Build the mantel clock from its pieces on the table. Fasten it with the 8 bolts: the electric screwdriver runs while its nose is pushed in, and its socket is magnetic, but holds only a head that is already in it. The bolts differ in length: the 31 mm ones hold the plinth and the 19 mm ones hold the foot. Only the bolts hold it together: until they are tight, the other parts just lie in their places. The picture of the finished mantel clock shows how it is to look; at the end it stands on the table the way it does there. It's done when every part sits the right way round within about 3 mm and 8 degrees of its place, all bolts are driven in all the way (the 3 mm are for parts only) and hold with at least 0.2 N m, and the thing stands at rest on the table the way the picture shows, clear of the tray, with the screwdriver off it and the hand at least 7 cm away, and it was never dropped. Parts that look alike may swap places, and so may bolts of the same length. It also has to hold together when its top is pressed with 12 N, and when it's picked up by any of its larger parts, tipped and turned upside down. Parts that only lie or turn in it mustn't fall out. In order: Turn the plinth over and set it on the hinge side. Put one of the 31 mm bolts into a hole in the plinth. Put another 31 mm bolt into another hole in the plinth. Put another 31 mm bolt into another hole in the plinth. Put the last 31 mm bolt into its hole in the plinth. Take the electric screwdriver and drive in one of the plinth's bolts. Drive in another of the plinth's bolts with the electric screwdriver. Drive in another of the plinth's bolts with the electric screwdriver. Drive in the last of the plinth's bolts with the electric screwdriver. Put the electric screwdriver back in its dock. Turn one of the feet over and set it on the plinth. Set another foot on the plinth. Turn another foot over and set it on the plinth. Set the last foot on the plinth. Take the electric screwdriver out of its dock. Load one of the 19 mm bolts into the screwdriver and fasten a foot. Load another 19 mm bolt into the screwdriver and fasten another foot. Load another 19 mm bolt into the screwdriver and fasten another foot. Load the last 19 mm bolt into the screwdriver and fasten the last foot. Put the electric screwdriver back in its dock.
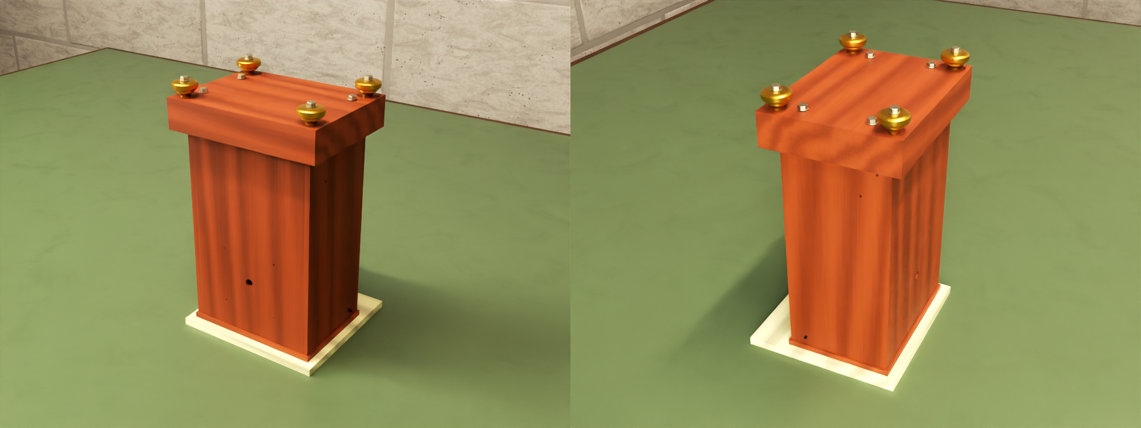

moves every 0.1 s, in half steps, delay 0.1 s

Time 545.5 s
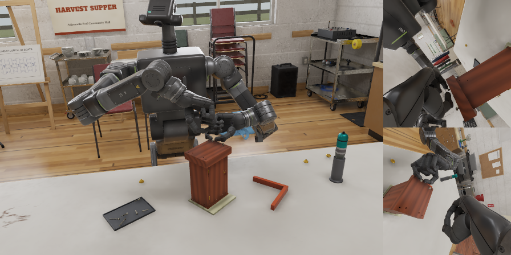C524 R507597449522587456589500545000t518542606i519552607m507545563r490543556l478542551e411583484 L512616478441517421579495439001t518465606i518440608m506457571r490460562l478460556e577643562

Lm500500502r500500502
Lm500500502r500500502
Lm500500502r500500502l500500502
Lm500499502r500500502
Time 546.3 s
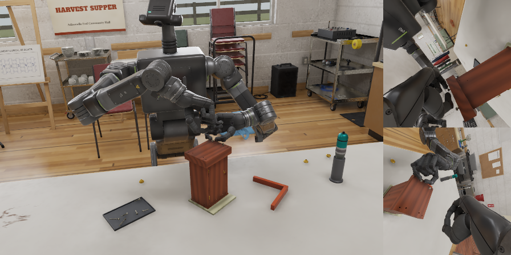C524 R507597449522587456589500545000t518542606i519552607m507545563r490543556l478542551e411583484 L512616478441517421579495439003t518466606i518440608m506456574r490460566l478461560e577643562

hold
hold
hold
hold
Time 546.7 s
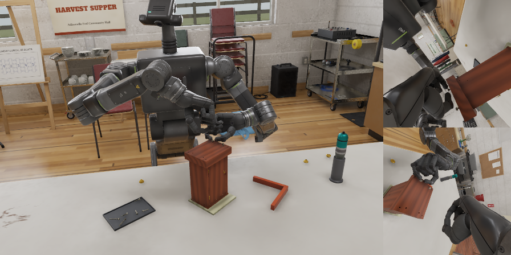C524 R507597449522587456589500545000t518542606i519552607m507545563r490543556l478542551e411583484 L512616478441517421579495439003t518466606i518440608m506456574r490460566l478461560e577643562

hold
hold
hold
hold
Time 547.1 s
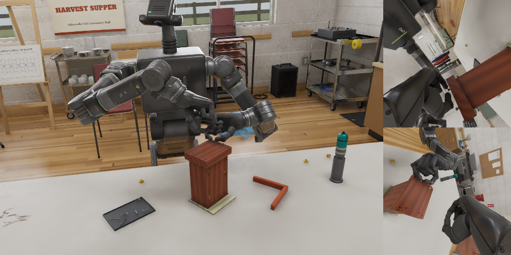C524 R507597449522587456589500545000t518542606i519552607m507545563r490543556l478542551e411583484 L512616478441517421579495439003t518466606i518440608m506456574r490460566l478461560e577643562

hold
hold
hold
hold
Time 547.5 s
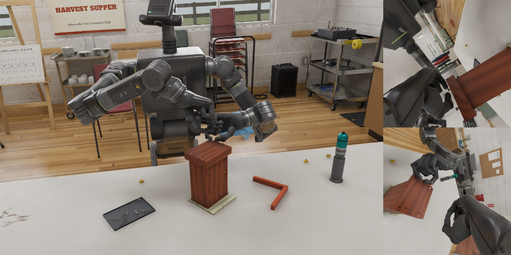C524 R507597449522587456589500545000t518542606i519552607m507545563r490543556l478542551e411583484 L512616478441517421579495439003t518466606i518440608m506456574r490460566l478461560e577643562

hold
hold
hold
hold
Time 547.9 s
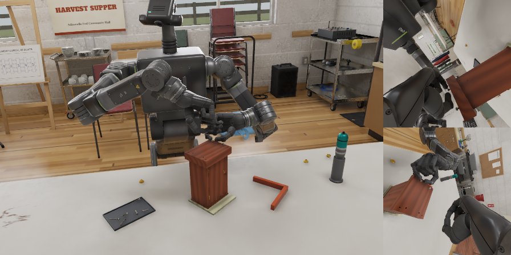C524 R507597449522587456589500545000t518542606i519552607m507545563r490543556l478542551e411583484 L512616478441517421579495439003t518466606i518440608m506456574r490460566l478461560e577643562

hold
hold
hold
hold
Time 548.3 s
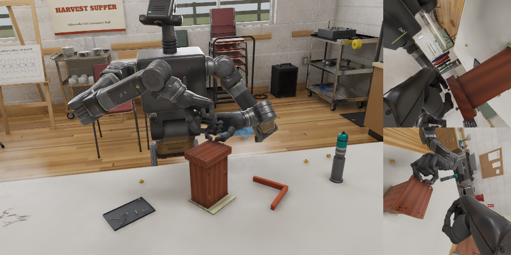C524 R507597449522587456589500545000t518542606i519552607m507545563r490543556l478542551e411583484 L512616478441517421579495439003t518466606i518440608m506456574r490460566l478461560e577643562

hold
hold
hold
hold
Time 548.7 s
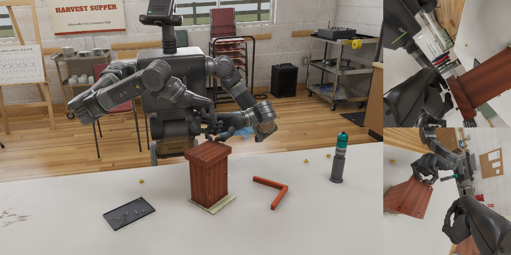C524 R507597449522587456589500545000t518542606i519552607m507545563r490543556l478542551e411583484 L512616478441517421579495439003t518466606i518440608m506456574r490460566l478461560e577643562

hold
hold
hold
hold
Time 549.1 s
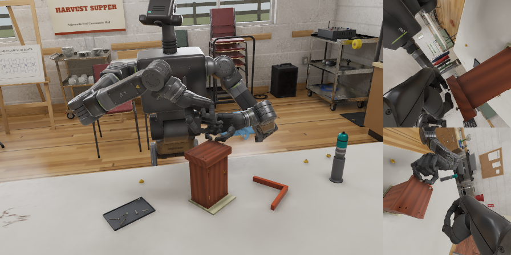C524 R507597449522587456589500545000t518542606i519552607m507545563r490543556l478542551e411583484 L512616478441517421579495439003t518466606i518440608m506456574r490460566l478461560e577643562

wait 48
R497498501t501507496i501494497
R493500501500502500500t501512493i502490494m500499501r500499501l500500501 L498494504
R486506502501504498500t502514491i503487492r500500501 L501486507
R472516502502510496500t502515490 L505470512503502499500
R457528500505518496500i503486491r500500499 L505454507508504497500
R437538499507528495500m500501499l500500499 L498446481519506494500
